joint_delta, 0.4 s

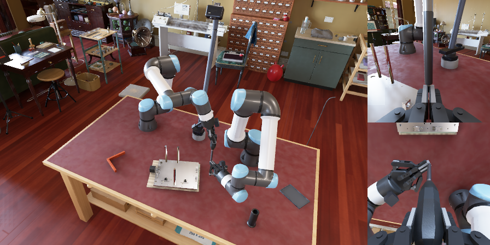R joints 49 18 75 103 73 -60, 344 212 341, -11 32 -94, -94 -34 -1, 32. L joints -16 20 116 54 57 5, 358 231 147, -64 -76 -13, -76 64 0, 2. Camera 1371 488 1252, -72 -33 -61, -42 91 2

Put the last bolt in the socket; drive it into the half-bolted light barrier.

R500501503503501500490 L500499500495500499498
